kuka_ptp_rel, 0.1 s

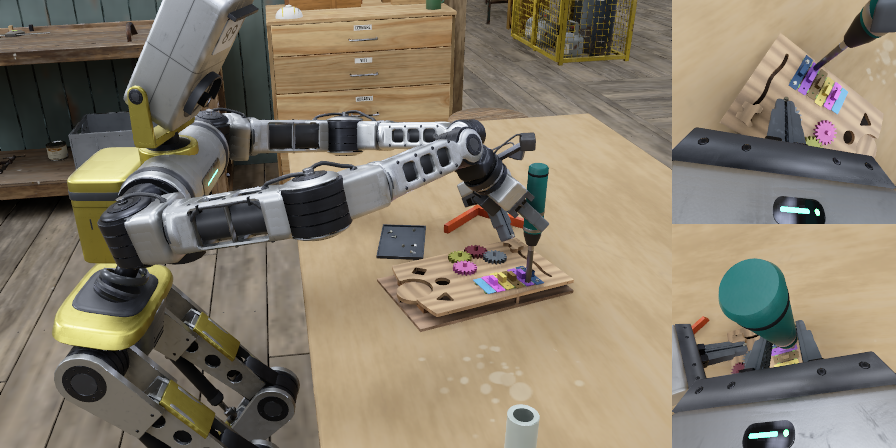R joints 104 15 -100 65 -100 52 -142, 677 -25 161, 67 24 -71, 34 -94 0, 33. L joints 81 24 -70 60 -91 65 -12, 649 81 78, 36 -50 -79, -70 -70 13, 2. Torso joints 239. Base. Camera 447 -1137 691, -9 90 -43, 100 8 -4

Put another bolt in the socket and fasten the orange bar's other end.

R: PTP_REL {A1 0.16, A2 0.03, A3 0.12, A4 -0.05, A5 0.18, A6 0.17, A7 -0.17}
R: GRIP(1.4)
L: PTP_REL {A1 -1.08, A2 -1.51, A3 1.28, A4 -3.05, A5 1.20, A6 -2.28, A7 -6.40}
L: GRIP(0.3)
